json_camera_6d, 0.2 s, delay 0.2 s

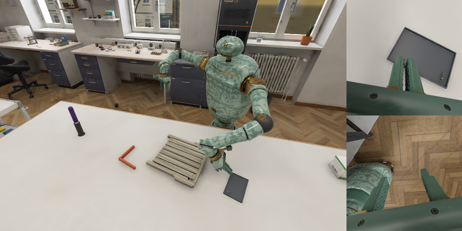R -80 -234 1476, 0 81 58, -62 -46 64, 58. L 306 300 898, 66 70 27, -28 56 -78, 6. Base. Camera 823, 0 -81 -58
{"right": {"position": [-0.080, -0.234, 1.476], "rotation": [-0.784, 0.361, -0.505, -0.620, -0.455, 0.639], "gripper": 0.058}, "left": {"position": [0.306, 0.300, 0.898], "rotation": [0.696, -0.440, -0.567, -0.282, 0.560, -0.779], "gripper": 0.006}, "base": [0.000, 0.000, 0.000]}

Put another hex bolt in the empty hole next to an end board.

{"right": {"position": [-0.080, -0.234, 1.476], "rotation": [-0.784, 0.361, -0.505, -0.620, -0.456, 0.639], "gripper": 0.058}, "left": {"position": [0.239, 0.282, 0.897], "rotation": [0.924, -0.066, -0.378, -0.280, 0.557, -0.782], "gripper": 0.000}, "base": [0.000, 0.000, 0.000]}
